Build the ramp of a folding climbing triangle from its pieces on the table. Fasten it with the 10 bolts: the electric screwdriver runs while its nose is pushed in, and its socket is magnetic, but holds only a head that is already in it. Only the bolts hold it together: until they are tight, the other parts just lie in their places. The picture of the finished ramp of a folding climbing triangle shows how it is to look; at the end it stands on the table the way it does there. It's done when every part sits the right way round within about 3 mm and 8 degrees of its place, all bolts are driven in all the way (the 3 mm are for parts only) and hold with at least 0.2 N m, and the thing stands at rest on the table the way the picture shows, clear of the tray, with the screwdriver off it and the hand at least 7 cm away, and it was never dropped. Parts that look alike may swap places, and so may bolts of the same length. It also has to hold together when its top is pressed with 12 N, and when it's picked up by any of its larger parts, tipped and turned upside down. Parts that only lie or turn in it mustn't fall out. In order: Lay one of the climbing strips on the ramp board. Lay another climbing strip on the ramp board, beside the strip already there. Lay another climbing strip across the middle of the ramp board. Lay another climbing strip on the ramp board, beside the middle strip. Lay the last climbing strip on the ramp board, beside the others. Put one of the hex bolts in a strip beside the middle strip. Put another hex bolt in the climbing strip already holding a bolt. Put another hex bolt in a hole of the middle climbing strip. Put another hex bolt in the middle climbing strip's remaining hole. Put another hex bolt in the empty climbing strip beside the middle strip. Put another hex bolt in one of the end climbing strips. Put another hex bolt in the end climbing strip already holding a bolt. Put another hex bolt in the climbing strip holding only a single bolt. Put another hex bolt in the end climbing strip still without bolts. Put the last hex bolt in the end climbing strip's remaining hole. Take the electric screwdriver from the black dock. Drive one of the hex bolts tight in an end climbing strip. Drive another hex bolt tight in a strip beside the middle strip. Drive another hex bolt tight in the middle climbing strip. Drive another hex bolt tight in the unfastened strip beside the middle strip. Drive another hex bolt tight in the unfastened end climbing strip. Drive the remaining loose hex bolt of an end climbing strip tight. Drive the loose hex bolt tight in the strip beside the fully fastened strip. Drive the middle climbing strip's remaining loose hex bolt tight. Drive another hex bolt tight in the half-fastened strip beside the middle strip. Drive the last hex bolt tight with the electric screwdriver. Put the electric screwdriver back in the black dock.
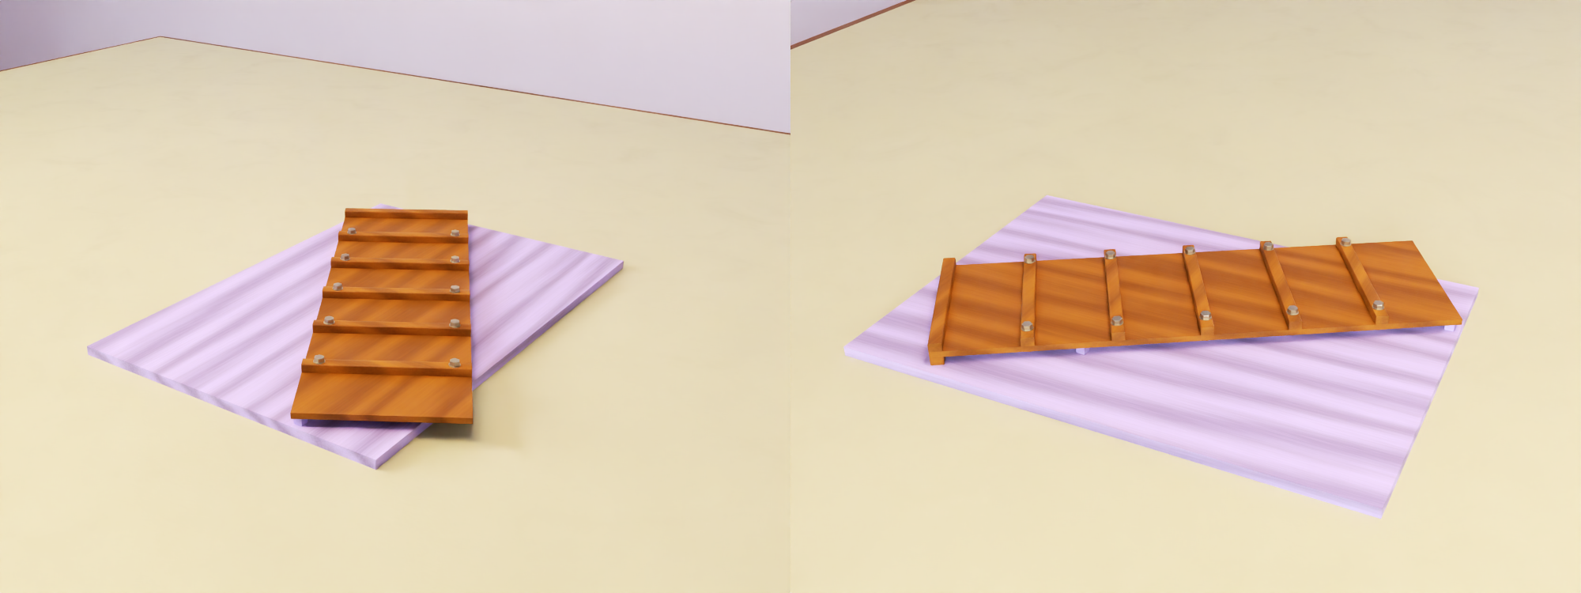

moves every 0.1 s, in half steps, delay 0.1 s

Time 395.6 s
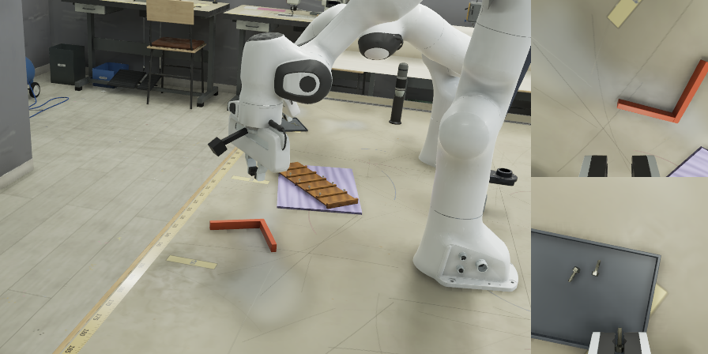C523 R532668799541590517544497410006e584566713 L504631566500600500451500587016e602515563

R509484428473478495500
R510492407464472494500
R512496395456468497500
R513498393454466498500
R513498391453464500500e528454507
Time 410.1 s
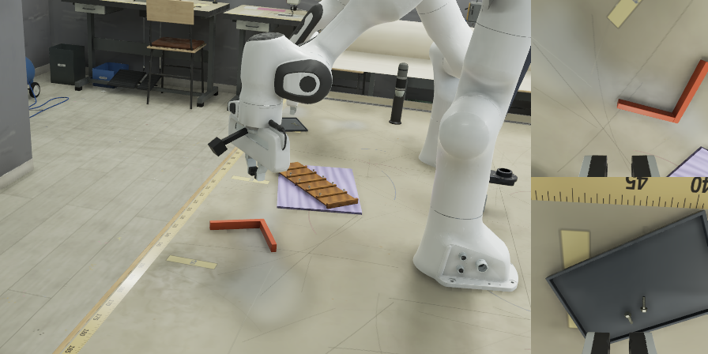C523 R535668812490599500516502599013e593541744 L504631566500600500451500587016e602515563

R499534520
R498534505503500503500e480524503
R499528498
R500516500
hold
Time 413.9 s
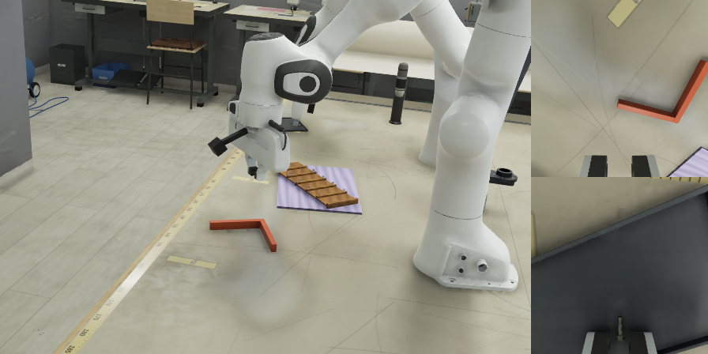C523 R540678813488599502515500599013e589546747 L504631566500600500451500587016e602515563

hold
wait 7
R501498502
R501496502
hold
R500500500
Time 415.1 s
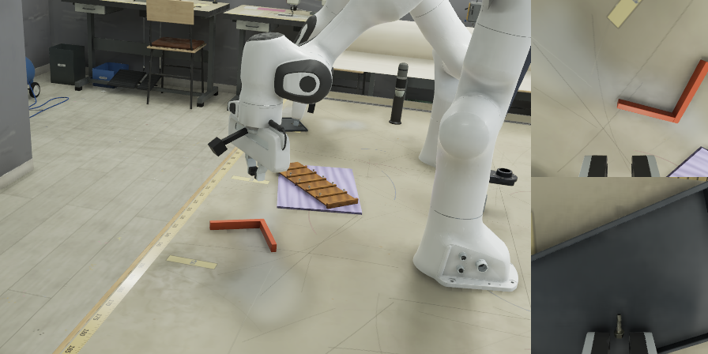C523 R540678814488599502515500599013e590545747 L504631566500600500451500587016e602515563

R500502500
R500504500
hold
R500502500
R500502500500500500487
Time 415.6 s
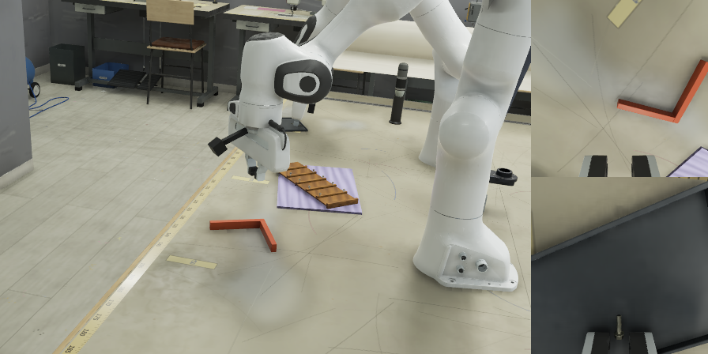C523 R540678814488599502515500599013e589546747 L504631566500600500451500587016e602515563

hold
hold
hold
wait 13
R500492500
R501482502
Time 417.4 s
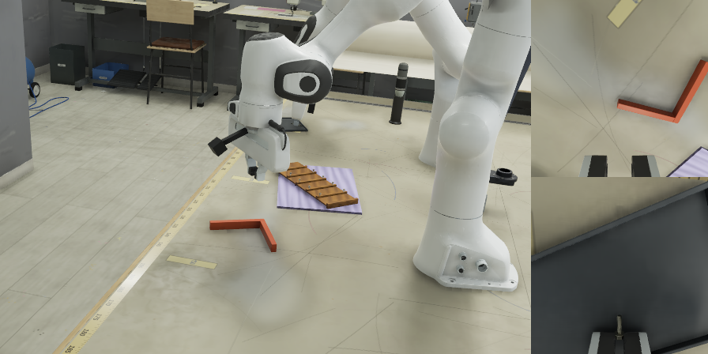C523 R540678814488599502515500599006e590545747 L504631566500600500451500587016e602515563

R500462500
R500446496497500499500
R493446477493502494500
R494464455489506489500e519478465
R490480427487510483500
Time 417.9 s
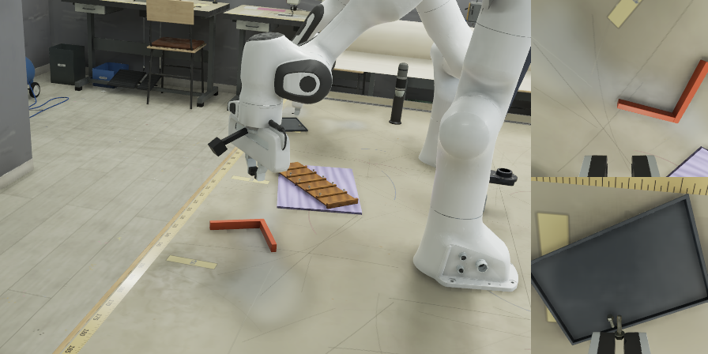C523 R539667809491600498517504598006e596538742 L504631566500600500451500587016e602515563

R489488408483512478500
R488492393479512474500
R488494387478514474500
R487494385477514472500e502502471
R488496387479514472500
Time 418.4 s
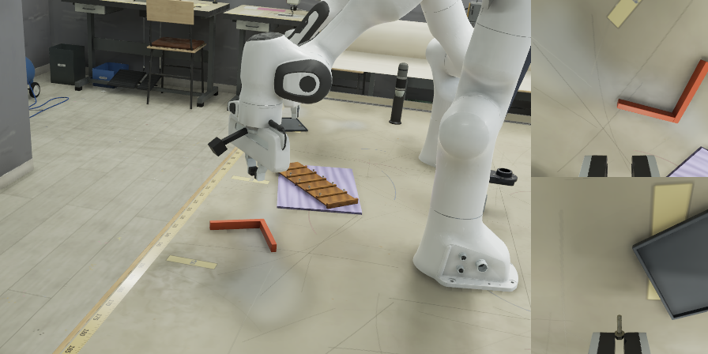C523 R536664782512597481532515594006e598537733 L504631566500600500451500587016e602515563

R486498388479514472500
R484498389479514472500
R483498387480512469500e484522480
R483496387480512469500
R483496387480512469500
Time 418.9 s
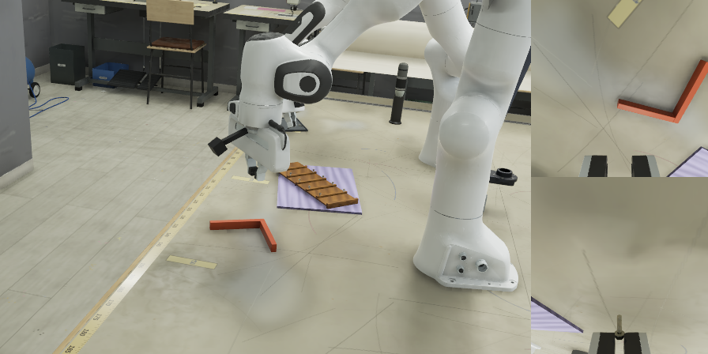C523 R532663752533587462548519586006e595541728 L504631566500600500451500587016e602515563

R483496391480514469500
R484498389482512468500e475536484
R484498389484512468500
R485496386484510468500
R483494391482510468500
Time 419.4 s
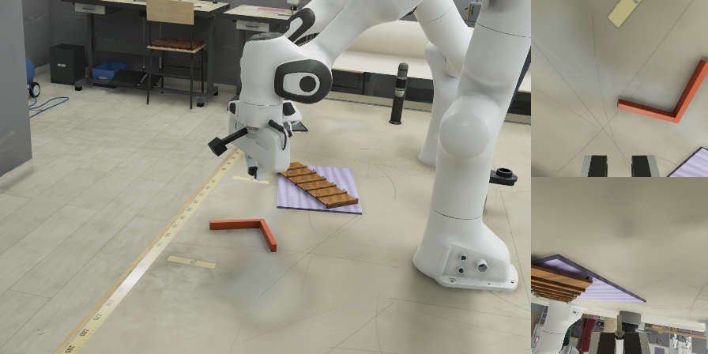C523 R529662723551568447562514577006e589549724 L504631566500600500451500587016e602515563

R482494389483510466500
R484496389483510466500e469554492
R486498394484508468500
R489500402486508469500
R492506422488506474500
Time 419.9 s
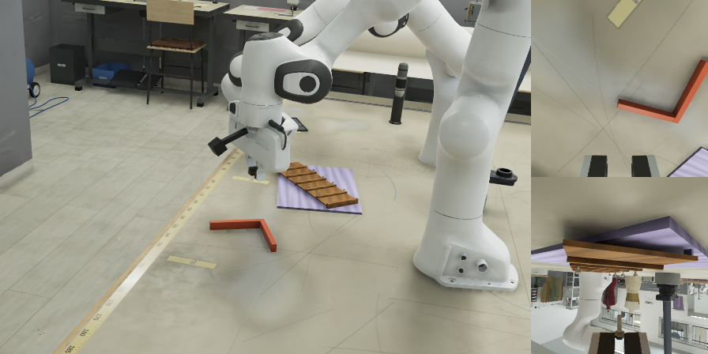C523 R525661695564544436570502571006e582562722 L504631566500600500451500587016e602515563

R492518445490504485500
R493528470493504492500
R498534488
R497530497
R499520498500502500500
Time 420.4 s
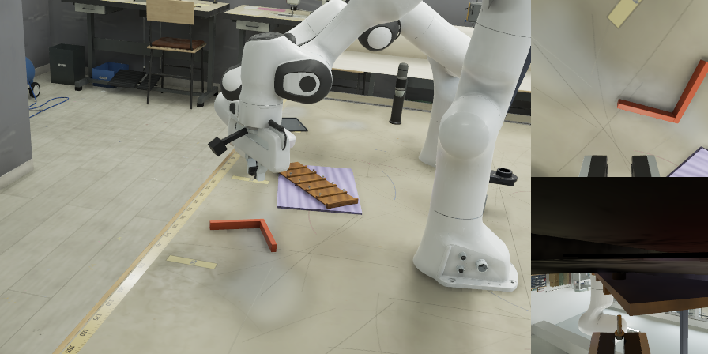C523 R524667688565536433571500570006e579571723 L504631566500600500451500587016e602515563

R500510500
hold
hold
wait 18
R502500499
R502502499
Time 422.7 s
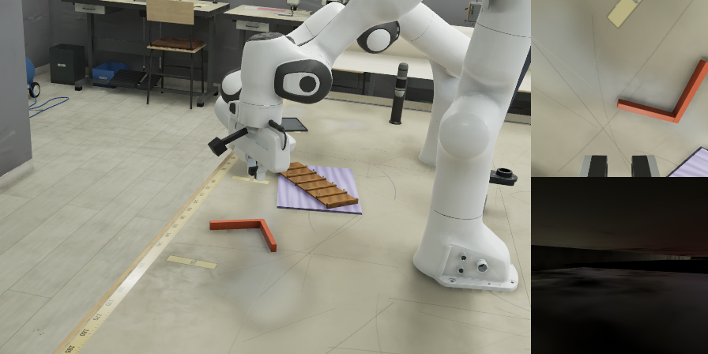C523 R524668688565536433572500570006e579572723 L504631566500600500451500587016e602515563

hold
R500504500
hold
R500504500
hold
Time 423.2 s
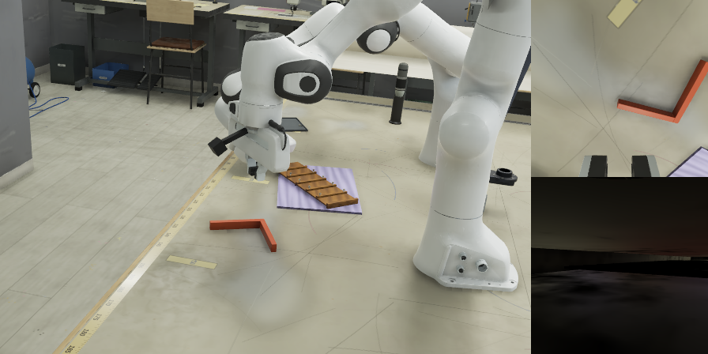C523 R524669687565536433572500570006e578572723 L504631566500600500451500587016e602515563

hold
R500502500
hold
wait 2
R498502501
R500504500
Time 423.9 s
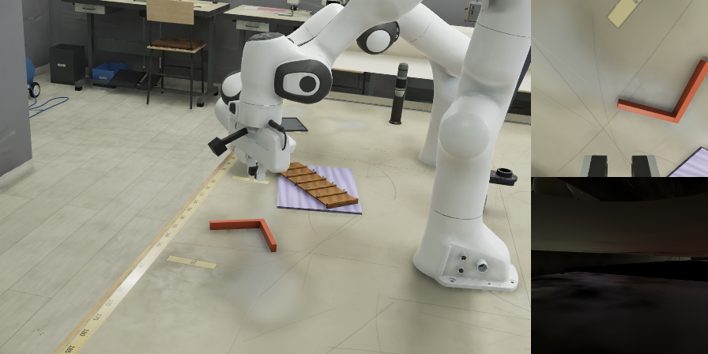C523 R524670687565536433572500570006e578573723 L504631566500600500451500587016e602515563

hold
hold
hold
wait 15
R500500500500500500515
R500500500500500500507
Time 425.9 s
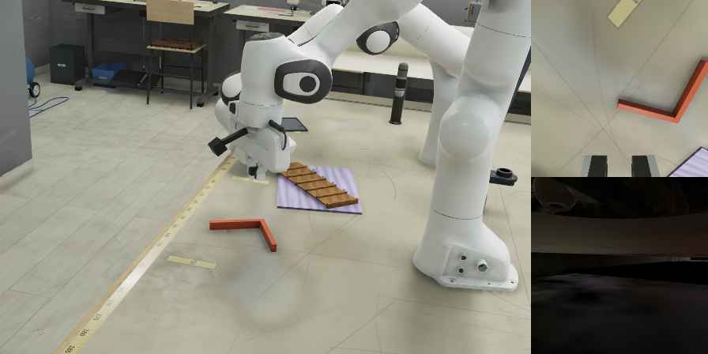C523 R524670687565536433572500570006e578573723 L504631566500600500451500587016e602515563

hold
hold
R500498500
R500490500
R500478500e506488493
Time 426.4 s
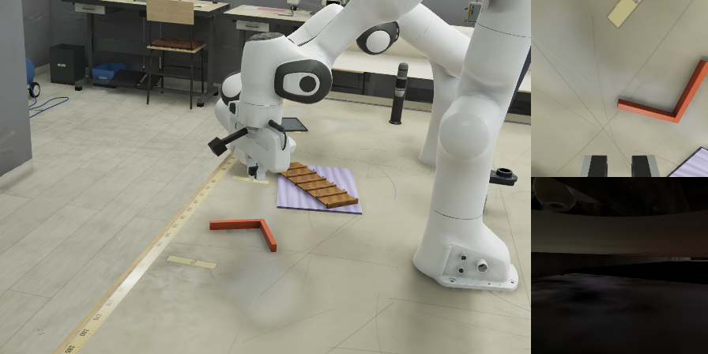C523 R524669687565536433572499570013e578572723 L504631566500600500451500587016e602515563

R501462502502500499500
R502450506504500499500
R501456525513504495500
R504472545523508493500
R509490569536514489500
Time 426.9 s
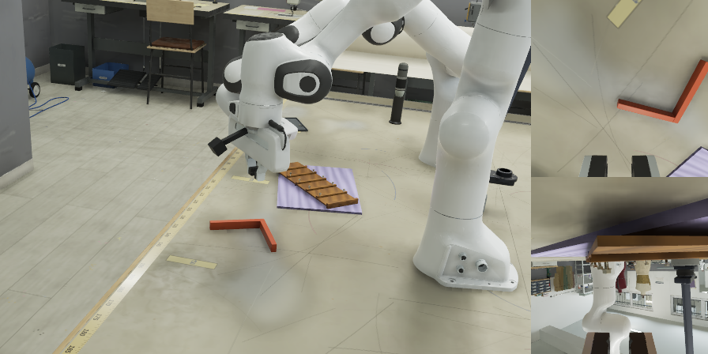C523 R525660692564540435574491567013e582563722 L504631566500600500451500587016e602515563

R512500589546518487500
R513506602552524485500e521466492
R511506605553526487500
R513506604553528489500
R511506605553530489500
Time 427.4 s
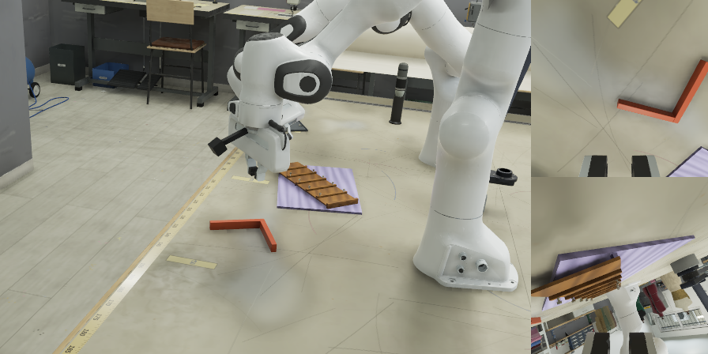C523 R528661718557560444582456536013e587554722 L504631566500600500451500587016e602515563

R511508605552532489500e515482490
R512508607550534492500
R513508608549536494500
R510508607549538494500
R511508605548540497500e507500485
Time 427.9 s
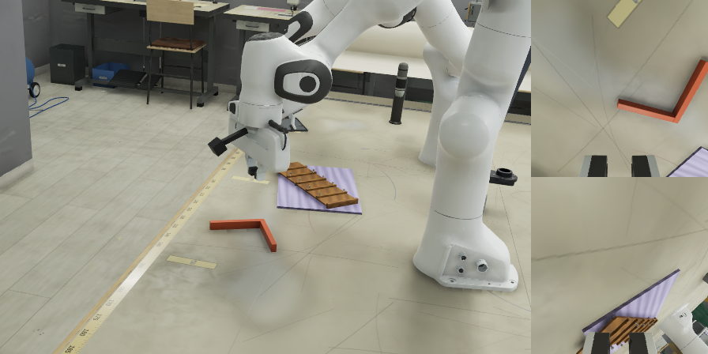C523 R531663747545579458582444484013e590550720 L504631566500600500451500587016e602515563

R511506603546540498500
R511506605543542501500
R510510607544544503500
R510510607542546504500e493516488
R511508605539546507500
